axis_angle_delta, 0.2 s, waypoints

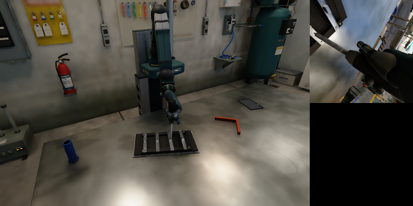R 666 -263 188, 40 -79 -46, 78 56 -28, 0, tips 66 96 79, 21 35 76, 5 32 69. Base. Camera 1212 -543 600, -81 35 -47, 42 91 -5

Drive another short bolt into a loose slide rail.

position: 2.3 -1.1 -0.6; rotation: 0.78 -0.31 -0.55 0.9; thumb: -0.1 -0.1 0.2; index: 0.0 0.0 -0.5; middle: 0.0 0.3 -0.8
base: 0.0 0.0 0.0
